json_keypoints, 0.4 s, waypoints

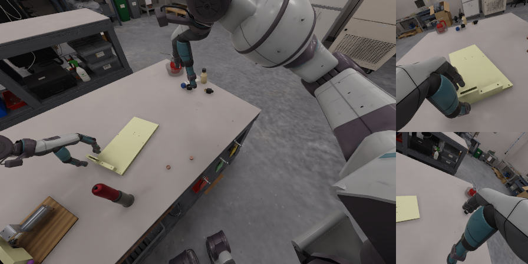R 640 -172 344, 0 0 -100, 100 0 0, 119, tips 21 -13 152, 30 130 154, 6 130 155. L 640 306 62, -19 -19 -96, -70 71 0, 45, tips 21 -25 153, 30 -91 154, 6 -91 155. Base. Head -24 54. Camera 210 -30 601, 54 -24 -81, -41 -91 0
{"right": {"points": [639.6, -172.1, 463.9, 570.1, -172.1, 344.0, 709.1, -172.0, 343.9], "thumb": [21.3, -13.5, 151.9], "index": [30.0, 129.6, 153.6], "middle": [5.7, 130.3, 154.5]}, "left": {"points": [663.4, 329.0, 177.7, 617.3, 329.6, 62.2, 662.9, 283.2, 62.1], "thumb": [21.5, -25.3, 153.4], "index": [29.7, -90.7, 154.5], "middle": [5.9, -90.9, 154.7]}, "base": [0.0, 0.0, 0.000], "head": [-0.418, 0.942]}

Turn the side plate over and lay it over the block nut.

{"right": {"points": [639.5, -172.1, 464.0, 570.0, -172.1, 344.0, 709.0, -172.0, 344.0]}, "left": {"points": [658.9, 324.8, 156.7, 613.4, 325.3, 40.9, 659.4, 278.6, 41.2], "thumb": [21.7, -25.6, 153.5], "index": [29.7, -90.3, 155.0], "middle": [6.0, -91.1, 154.7]}, "base": [0.0, 0.1, 0.000], "head": [-0.416, 0.942]}
